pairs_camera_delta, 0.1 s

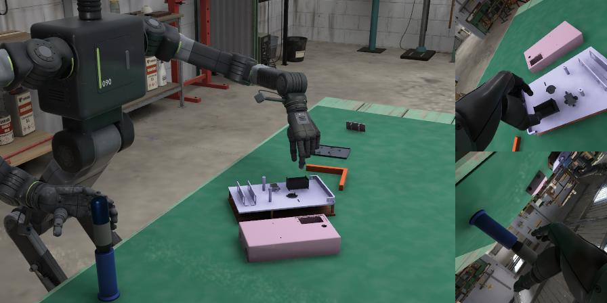R -298 160 1156, 51 39 -77, 85 -8 52, 96, tips 15 -12 123, 21 105 125, 4 106 126, -12 107 122, -28 104 102. L 198 26 1549, 1 93 37, -26 -35 90, 24, tips 15 -20 124, 16 -74 125, 7 -43 75, -10 -40 66, -22 -39 59. Base. Camera 719, -1 -93 -37

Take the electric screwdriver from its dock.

R: position x=+20 y=+11 z=-23 rotation rx=-0.5 ry=+0.5 rz=+0.0 thumb thumb_x=+0 thumb_y=+0 thumb_z=+0 index index_x=+0 index_y=+1 index_z=+0 middle middle_x=+0 middle_y=+0 middle_z=+0 little little_x=+0 little_y=+0 little_z=+0 | L: position x=+0 y=+0 z=+0 rotation rx=+0.0 ry=+0.0 rz=+0.1 thumb thumb_x=+0 thumb_y=+0 thumb_z=+0 middle middle_x=+0 middle_y=+0 middle_z=-1 ring ring_x=+0 ring_y=+0 ring_z=+0 little little_x=+0 little_y=+0 little_z=-1 | base forward=+0 left=+0 turn_left=+0.0
